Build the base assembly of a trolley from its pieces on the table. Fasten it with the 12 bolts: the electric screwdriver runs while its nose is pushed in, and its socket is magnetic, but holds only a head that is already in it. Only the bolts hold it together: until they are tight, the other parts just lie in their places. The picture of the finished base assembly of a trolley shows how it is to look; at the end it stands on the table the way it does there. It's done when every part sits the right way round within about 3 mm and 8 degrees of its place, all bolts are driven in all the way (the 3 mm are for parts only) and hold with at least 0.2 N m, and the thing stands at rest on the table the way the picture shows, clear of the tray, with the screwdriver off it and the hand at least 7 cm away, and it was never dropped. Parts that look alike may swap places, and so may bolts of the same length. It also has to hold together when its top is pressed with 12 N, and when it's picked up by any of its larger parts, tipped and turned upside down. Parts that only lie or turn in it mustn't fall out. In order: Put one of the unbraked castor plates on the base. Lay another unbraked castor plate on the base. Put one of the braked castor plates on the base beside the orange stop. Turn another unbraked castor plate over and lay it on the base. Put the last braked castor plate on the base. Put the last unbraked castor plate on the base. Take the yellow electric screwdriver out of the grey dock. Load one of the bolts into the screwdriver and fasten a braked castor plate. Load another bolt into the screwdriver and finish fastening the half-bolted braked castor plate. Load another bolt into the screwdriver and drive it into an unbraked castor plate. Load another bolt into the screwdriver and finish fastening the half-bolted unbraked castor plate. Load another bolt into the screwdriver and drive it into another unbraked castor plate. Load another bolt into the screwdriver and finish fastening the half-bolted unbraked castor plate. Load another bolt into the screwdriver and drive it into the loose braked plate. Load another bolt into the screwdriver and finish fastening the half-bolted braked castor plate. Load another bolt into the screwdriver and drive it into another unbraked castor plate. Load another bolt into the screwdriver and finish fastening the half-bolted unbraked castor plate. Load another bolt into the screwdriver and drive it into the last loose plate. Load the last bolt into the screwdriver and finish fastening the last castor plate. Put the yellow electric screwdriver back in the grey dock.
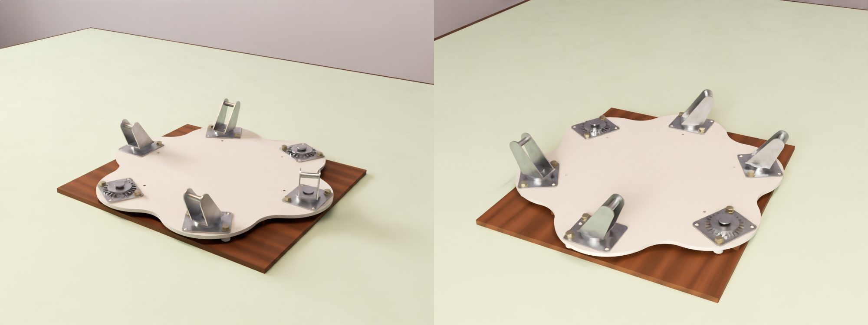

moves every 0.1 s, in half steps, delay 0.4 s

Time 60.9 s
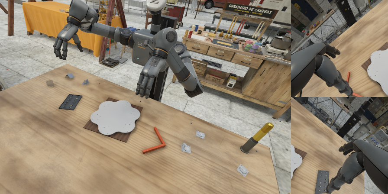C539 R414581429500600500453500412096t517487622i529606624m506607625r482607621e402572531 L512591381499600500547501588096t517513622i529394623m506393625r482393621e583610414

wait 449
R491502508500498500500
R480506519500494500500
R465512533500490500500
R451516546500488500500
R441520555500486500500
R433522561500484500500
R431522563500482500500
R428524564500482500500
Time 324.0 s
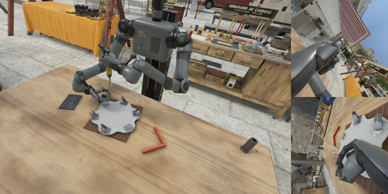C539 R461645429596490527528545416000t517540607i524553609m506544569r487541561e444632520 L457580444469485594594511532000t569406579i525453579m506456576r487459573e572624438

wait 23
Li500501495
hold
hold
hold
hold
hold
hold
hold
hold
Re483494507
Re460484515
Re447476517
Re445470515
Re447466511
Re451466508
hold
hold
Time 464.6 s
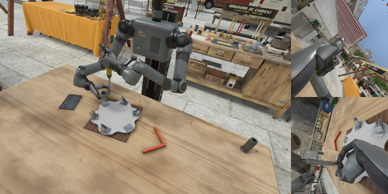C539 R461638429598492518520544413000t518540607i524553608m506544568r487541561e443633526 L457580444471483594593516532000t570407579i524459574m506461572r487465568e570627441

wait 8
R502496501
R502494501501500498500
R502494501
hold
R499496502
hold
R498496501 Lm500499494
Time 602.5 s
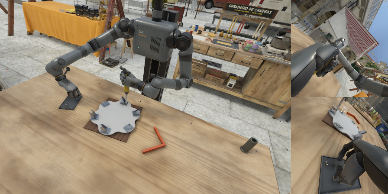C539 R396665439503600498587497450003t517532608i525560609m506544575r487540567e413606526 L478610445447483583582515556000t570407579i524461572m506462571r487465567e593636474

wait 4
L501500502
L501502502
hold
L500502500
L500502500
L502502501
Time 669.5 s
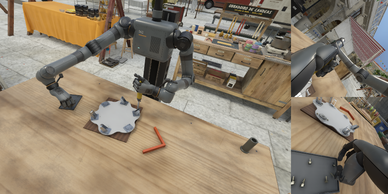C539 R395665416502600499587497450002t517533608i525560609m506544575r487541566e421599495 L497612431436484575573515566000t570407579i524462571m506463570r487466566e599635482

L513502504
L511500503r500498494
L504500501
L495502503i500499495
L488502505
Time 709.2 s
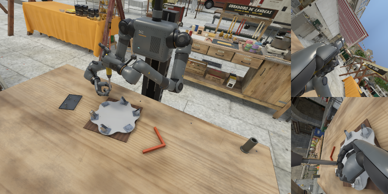C539 R462637429597492477484546413000t517540606i524553608m506544568r487542561e458638544 L456580444470484594593514533000t570407579i524462571m506463569r487467565e566629446

hold
hold
R501498498
R503500497
R505500497
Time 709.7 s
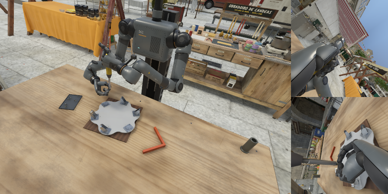C539 R461637429597492477484546413000t517540606i524553608m506544568r487542561e457638544 L456580444470484594593514533000t570407579i524462571m506463569r487467565e566629446

R504500499
R506500500
R504500499
R499500502
hold
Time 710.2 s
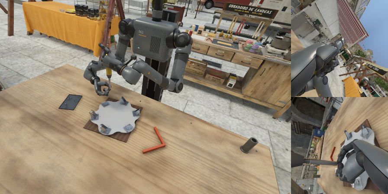C539 R461637429597492477484546413000t517540606i524553608m506544568r487542561e458638544 L456580443470484594593514533000t570407579i524462571m506463569r488467565e566629446

R497500503
R498500501500496500500
R500500500500488500500
R500500500500484500500
R498500499500484500500
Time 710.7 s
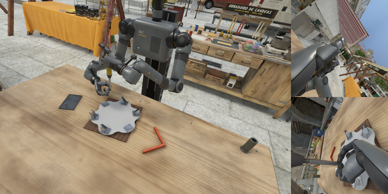C539 R462637429597492477484546413000t517540606i524553608m506544568r487542561e458638544 L456580444469484594593514533000t570407579i524462571m506463569r488467565e566629446

R500500500
R502498501500504500500
R501498502500514500500t501503499
R501498502498516499500
R501500502498516499500
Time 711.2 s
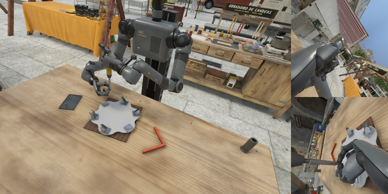C539 R461637429599492487493546411000t517540607i524553608m506544568r487542561e453637540 L456580444470483594593514533000t570407579i524462571m506463569r488467565e566629446

R502500501500516500500
R502500501500516500500
R501498502500516500500
R501498502500512500500
R502498501500506500500
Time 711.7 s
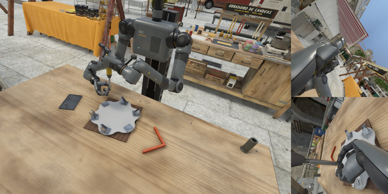C539 R461636429597491478484545412000t517540607i524553608m506544568r487542561e457638544 L456580444470484594593514533000t570407579i524462571m506463569r488467565e566629446

R500498500
hold
hold
R502502501
R502504501
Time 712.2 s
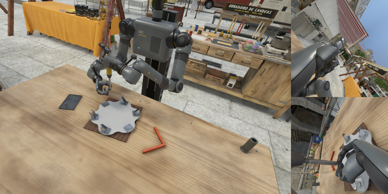C539 R461636429594492466473545415000t517540607i524553608m506544568r487542561e462639548 L457580444470484594593514533000t570407579i524462571m506463569r488467565e566629446

R500508500
R499510502
R499510502
R500510500
R500508500i500497499
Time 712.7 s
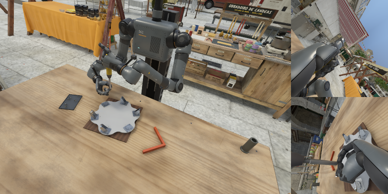C539 R461637429594492466474545415000t517540607i524553608m506544568r487542561e463639548 L456580444470484594593514533000t570407579i524462571m506463569r488467565e566629446

R500506500t501503499m500500499r500500499
Ri500497499m500500498
Rt501505498i500496498r500500498
Ri500495498m500501498r500501498
Rt501506497i500495497m500501498r500501498
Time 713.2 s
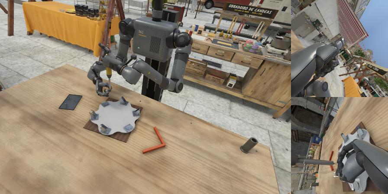C539 R461640429594492466473546415000t518541606i524551608m506544568r487542560e463639548 L456580444470484594593514533000t570407579i524462571m506463569r488467565e566629446

Ri500494497m500501498r500501498
Rt501506497m500500498
hold
hold
Rt501507497
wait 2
Ri500494496
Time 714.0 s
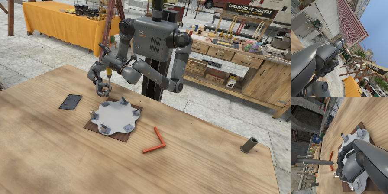C539 R461640429594492466473545415000t517542607i524550608m506545564r486543557e463639548 L456580444470484594593514533000t570407579i524462571m506463569r488467565e566629446

hold
hold
hold
hold
hold
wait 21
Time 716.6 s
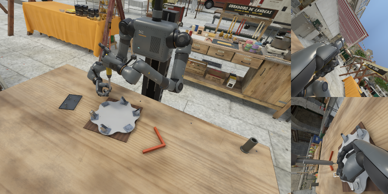C539 R461640429594492466473545415000t517543607i524550608m506545564r486543557e463639548 L456580444470484594593514533000t570407579i524462571m506463569r488467565e566629446

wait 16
Rt502505498i500495497
Rt501499499i500501499m500499505r500499504
Rt501492501i501507500m500500506r500498508
Rt501490502i501509501m500498508r500500507
Rt500492501m500500507r500499505
Rr500499503
hold
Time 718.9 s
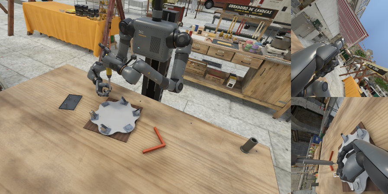C539 R461640429594492466473545415000t517542606i524551608m506544566r487542559e463639548 L456580444470484594593514533000t570407579i524462571m506463569r488467565e566629446

Ri500501500
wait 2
R493504504 L504492499
R476514509 L509484497498498499500
R455524511501504504500 L521486487498492499500
R436530510505512512500 L536500478498488499500
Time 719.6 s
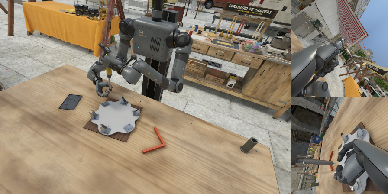C539 R461640429594492466473545415002t517533608i525560609m506544575r487540566e463639548 L456580444470484594593514533000t570407579i524462571m506463569r488467565e566629446

R423528506510522522500 L554512466500484500500
R415522499515532534500 L570518456500480500500
R412514494519538539500 L577524454498478499500
R417510491522540538500 L577526454498476501500
R421510491525540535500e510504488 L573530453498476501500
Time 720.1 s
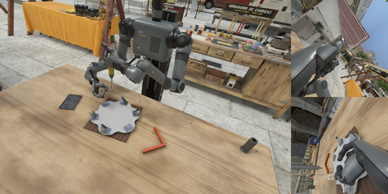C539 R452645431593496462468546417002t517533608i525560609m506544575r487540566e460638549 L461578441465484592592514538000t570407579i524462571m506463569r488467565e570630447

R428510490527540533500 L570534455498480499500
R435508488530540532500 L564538461498482499500
R441508488531540530500 L552542468498484499500
R447508490533542529500e496504457 L534550479498490499500
R451508489536542526500e480498456 L516560488500496500500
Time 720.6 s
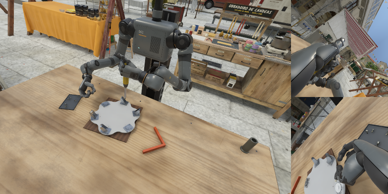C539 R425651428567537436426541447002t517533608i525560609m506544575r487540566e458638549 L482586426443484581580514559000t570407579i524462570m506463569r488467565e590634460

R454506488537540524500 L506560495
R459506490540540520500 L501550498
R464506487541540517500e471488424 L500538500
R467506486542540515500e459478421 L499528502
R464508487542540513500e458468412 L499518502
